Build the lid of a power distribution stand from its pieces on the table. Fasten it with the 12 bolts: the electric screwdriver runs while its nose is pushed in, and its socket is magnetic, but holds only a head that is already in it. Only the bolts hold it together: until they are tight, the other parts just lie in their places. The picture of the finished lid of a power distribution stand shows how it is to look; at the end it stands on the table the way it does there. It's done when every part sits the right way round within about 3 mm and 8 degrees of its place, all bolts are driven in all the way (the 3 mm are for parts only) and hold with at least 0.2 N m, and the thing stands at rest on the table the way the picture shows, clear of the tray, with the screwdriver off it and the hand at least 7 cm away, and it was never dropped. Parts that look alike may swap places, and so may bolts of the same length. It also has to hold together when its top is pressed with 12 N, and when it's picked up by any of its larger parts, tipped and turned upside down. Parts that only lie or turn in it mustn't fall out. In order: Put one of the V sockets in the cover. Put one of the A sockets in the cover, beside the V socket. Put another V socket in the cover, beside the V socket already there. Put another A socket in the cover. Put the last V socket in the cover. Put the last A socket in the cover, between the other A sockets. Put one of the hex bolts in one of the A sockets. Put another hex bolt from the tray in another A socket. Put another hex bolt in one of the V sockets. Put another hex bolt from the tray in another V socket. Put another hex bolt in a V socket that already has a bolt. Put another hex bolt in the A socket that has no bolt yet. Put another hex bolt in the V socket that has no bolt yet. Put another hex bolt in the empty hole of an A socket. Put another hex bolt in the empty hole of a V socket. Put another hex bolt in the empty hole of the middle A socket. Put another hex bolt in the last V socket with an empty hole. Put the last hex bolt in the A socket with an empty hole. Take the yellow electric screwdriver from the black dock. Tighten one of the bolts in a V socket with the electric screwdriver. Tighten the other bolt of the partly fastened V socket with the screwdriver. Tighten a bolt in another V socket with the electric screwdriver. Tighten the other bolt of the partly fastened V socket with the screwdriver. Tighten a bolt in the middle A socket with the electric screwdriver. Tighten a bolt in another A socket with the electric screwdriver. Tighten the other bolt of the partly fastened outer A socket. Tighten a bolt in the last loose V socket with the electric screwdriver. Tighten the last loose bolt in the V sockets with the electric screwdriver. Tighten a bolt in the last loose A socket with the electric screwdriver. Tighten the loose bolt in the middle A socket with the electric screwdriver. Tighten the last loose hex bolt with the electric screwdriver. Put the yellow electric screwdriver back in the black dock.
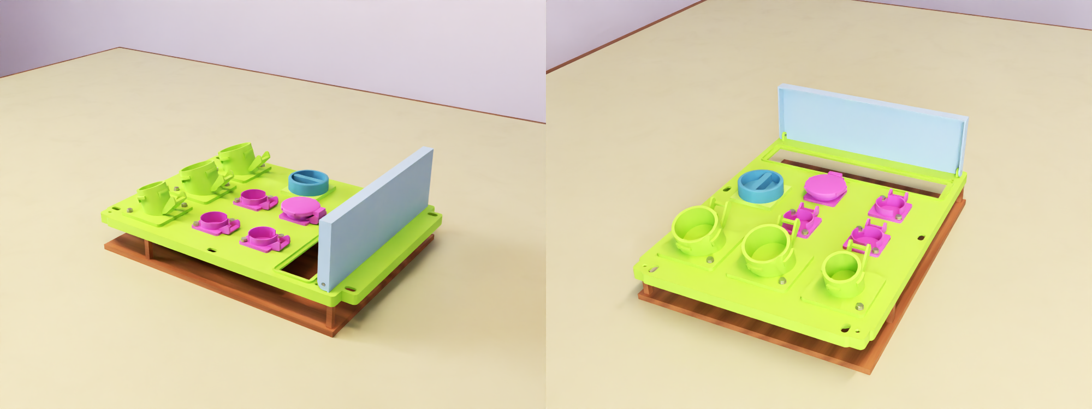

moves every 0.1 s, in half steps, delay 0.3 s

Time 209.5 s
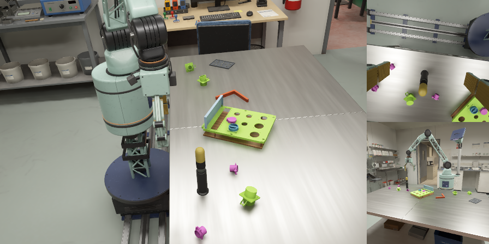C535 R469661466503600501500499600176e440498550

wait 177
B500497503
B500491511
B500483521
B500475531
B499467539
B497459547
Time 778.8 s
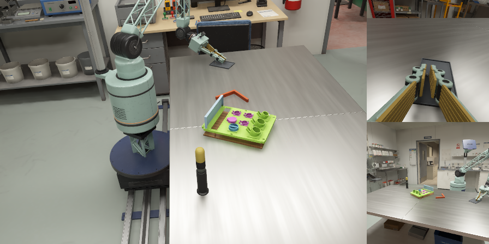C535 R548731759573548452444503417010e483576799

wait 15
R500496500
R500492500
R500484500
R501478497
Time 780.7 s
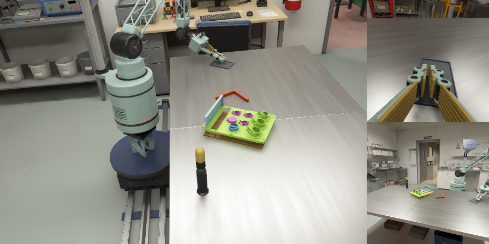C535 R548731759573548452444503417006e483576799

R505464484503506501500
R510450466507512501500
R514448439513518503500
R517456418517522503500
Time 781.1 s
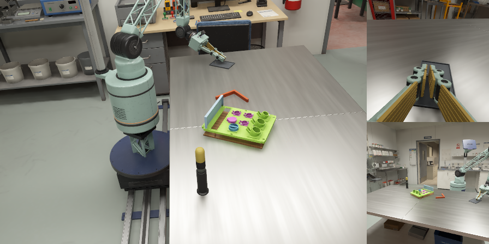C535 R548728759573548452444502417006e482572798

R519468403517526503500
R516474403517528503500
R515480405517530503500
R513484409518530505500
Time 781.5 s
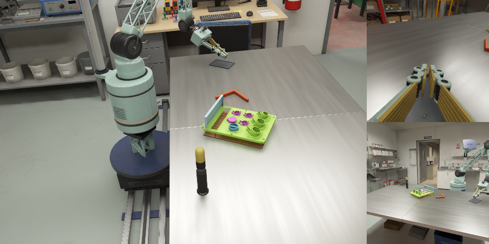C535 R550719747567554448435508425006e483559782

R512486411520530504500
R508486413520530504500
R506486412520530504500
R505486415520530504500
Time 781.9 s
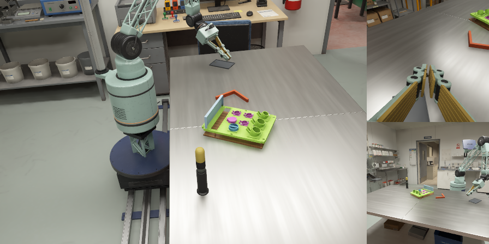C535 R554714727554562443421515441006e487549761

R506488417520530504500
R503490420520530504500
R502490419520530504500
R502490419520530504500
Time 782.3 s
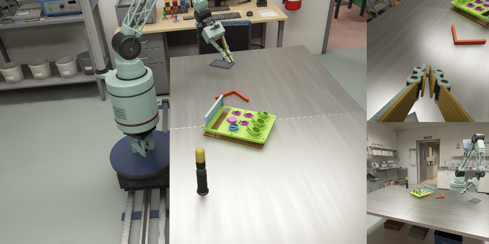C535 R555711708540572443410521462006e488540742

R502490419520530504500
R502492423519530502500
R502492423517530503500
R502492423518530505500
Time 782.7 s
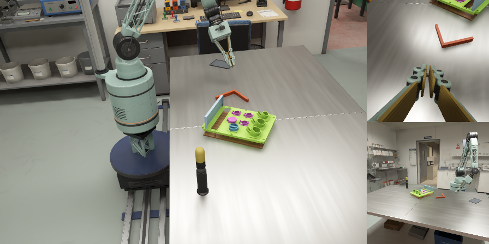C535 R556709690526581448403522486006e488535723

R501492421520530504500
R501492421519530502500
R499492422519530502500
R498494423517530503500
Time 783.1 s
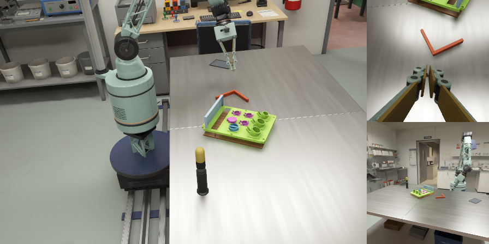C535 R556708674513589455402519511006e487532707

R495496422518530505500
R494496420518530505500
R494494420520530504500
R495494422519530502500
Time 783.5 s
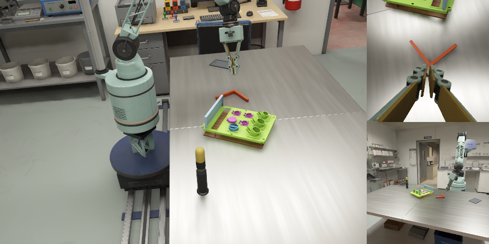C535 R555707657502595468407514534006e486531691

R492494421517530503500
R492494421517530503500
R493496419518528505500
R493498419520528504500
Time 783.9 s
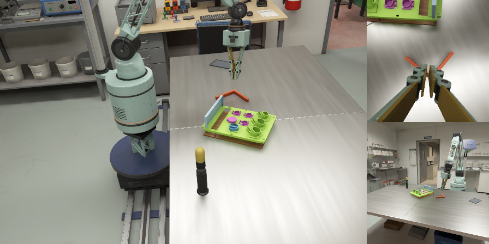C535 R554706641494598483417505555006e486532676

R492500417520530504500
R487500415517530503500
R486500413517528503500
R483502412517528503500
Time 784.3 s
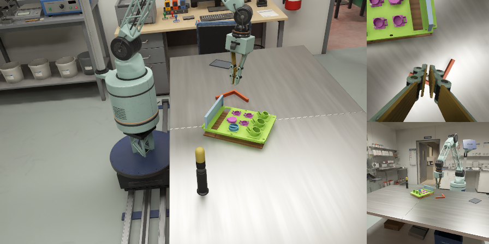C535 R552705624490599499430494571006e487535660

R483502408518528505500
R480504405518528505500
R478510402517526503500
R476518402517526503500
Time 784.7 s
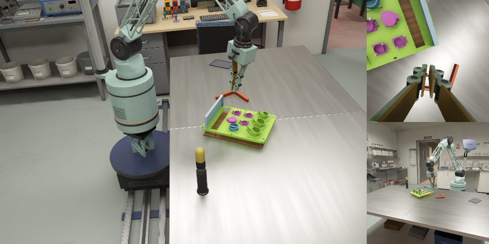C535 R548705606489598515447482583006e486541643

R479532417514522502500
R484544436510518502500
R489546465505512502500
R496540488
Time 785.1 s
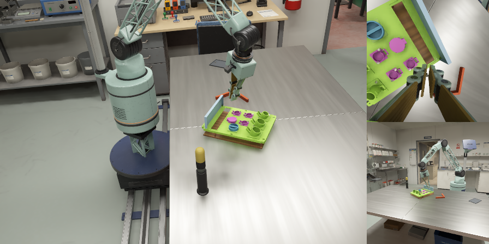C535 R544707586491595530465469588006e486550623

R498530501
R498522501
R500514500
R502510499
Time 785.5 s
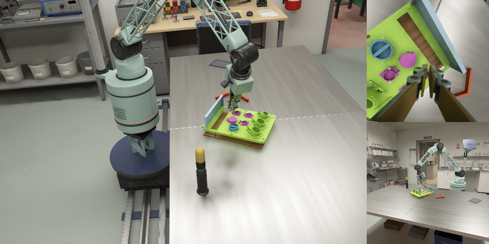C535 R541716577493592538474462589006e487559611

R502510499
R500508500
R501506502
hold
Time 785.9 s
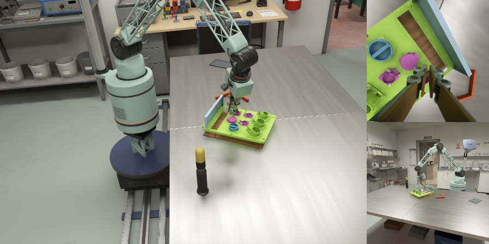C535 R541719577493593536473463589006e488560611

hold
hold
hold
hold
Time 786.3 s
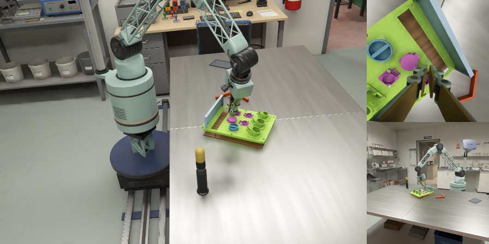C535 R541721577493593536473463589006e488561611

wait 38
R500502500
R502504499
R502506499503500501500
R502506499
R500506500500500500500
R500504500
R500502500498502496500
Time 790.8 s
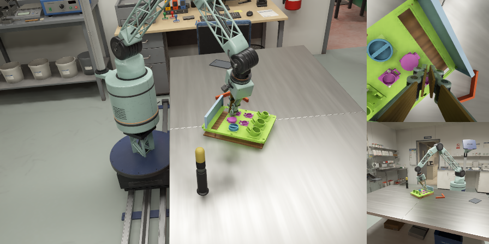C535 R541721577493593537473463589006e489562610

R500502500497502495500
R498500501496502493500
R500500500496500493500
R499500498497500495500
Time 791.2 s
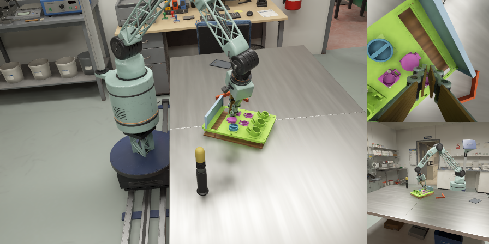C535 R542722577493593537473463589006e489562610

R499500498498500496500
R497502499497502495500
R498502501496502491500
R496502502496502493500
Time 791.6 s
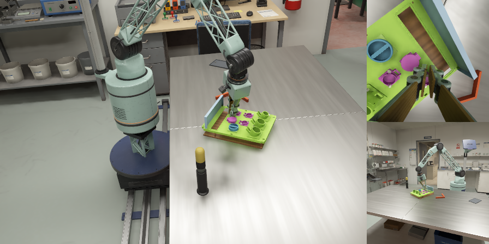C535 R541722577498594535472466590006e487559611

hold
hold
R500500500
hold
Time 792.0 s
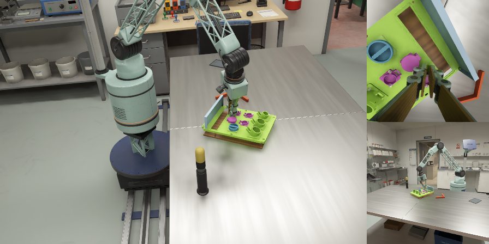C535 R541723577503595532472470591006e484557612

hold
hold
hold
hold
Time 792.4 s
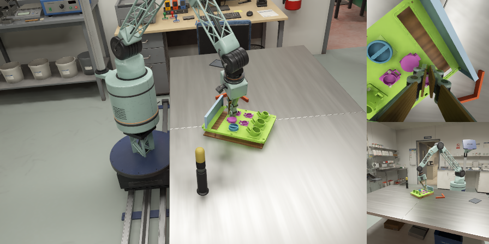C535 R541723577503595533472470591006e484557612

hold
R500500500500500500514
R500500500500500500504
hold
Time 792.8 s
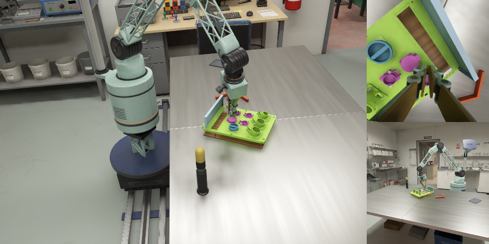C535 R541723577503595532472470591006e484557612

hold
hold
hold
hold
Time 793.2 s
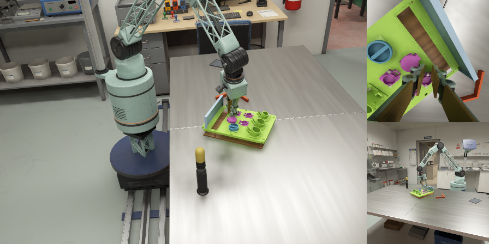C535 R541723577503595532472470591015e484557612

hold
hold
hold
hold
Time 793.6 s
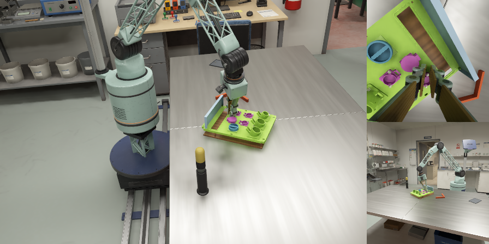C535 R541723577503595533472470591010e484557612

hold
hold
hold
hold
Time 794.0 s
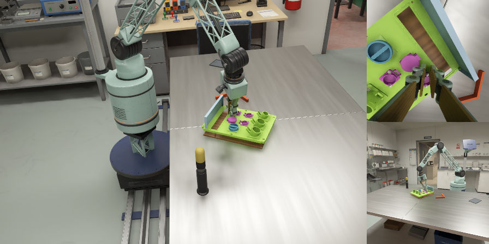C535 R541723577503595532472470591010e484557612

hold
hold
hold
hold
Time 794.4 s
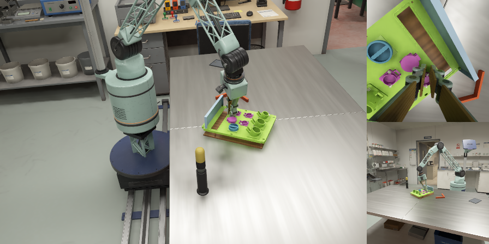C535 R541723577503595532472470591010e484557612

hold
hold
hold
hold
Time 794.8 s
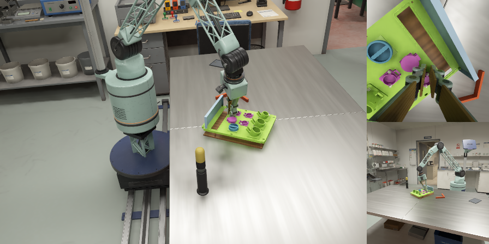C535 R541723577503595532472470591010e484557612

hold
hold
hold
hold
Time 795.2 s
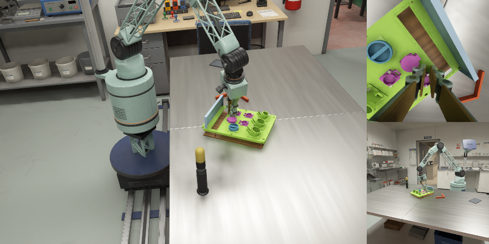C535 R541723577503595533472470591010e484557612

hold
R500496500
R499488498
R498480496
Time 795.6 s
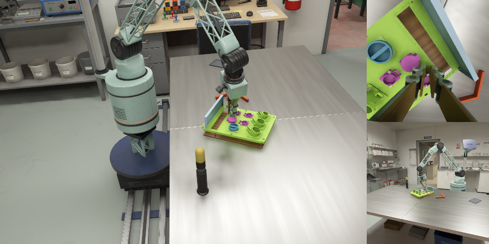C535 R541723577503595532472470591010e484557612

R497476495500500500504
R497472495500498500500
R504466507498496501500
R513456536494492501500
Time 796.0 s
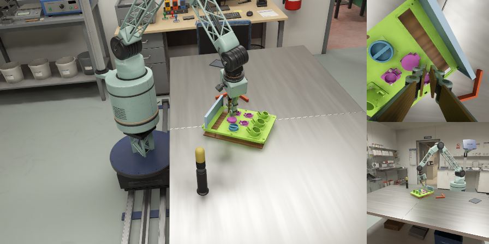C535 R541720577503595532472470591010e483556612

R521454570490486503497
R523464591487482504500
R521478601485480505500
R516488608485480505500
